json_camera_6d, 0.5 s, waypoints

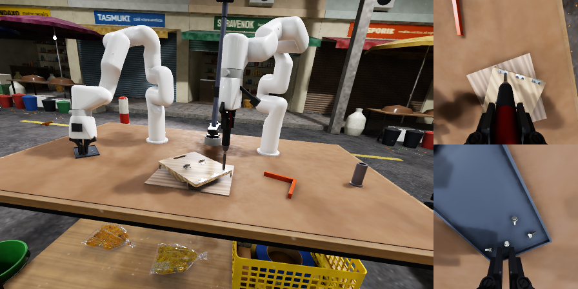R -613 21 924, -5 99 11, 99 4 10, 8. L 40 -82 726, -7 95 31, -47 24 -85, 30. Camera 391, 7 -95 -32
{"right": {"position": [-0.613, 0.021, 0.924], "rotation": [-0.097, -0.119, 0.988, 0.994, 0.039, 0.102], "gripper": 0.008}, "left": {"position": [0.040, -0.082, 0.726], "rotation": [0.880, 0.201, -0.430, -0.470, 0.240, -0.849], "gripper": 0.030}}

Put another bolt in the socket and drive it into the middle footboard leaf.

{"right": {"position": [-0.613, 0.026, 0.925], "rotation": [-0.098, -0.117, 0.988, 0.994, 0.038, 0.103], "gripper": 0.009}, "left": {"position": [0.039, -0.078, 0.727], "rotation": [0.880, 0.202, -0.431, -0.470, 0.239, -0.849], "gripper": 0.015}}
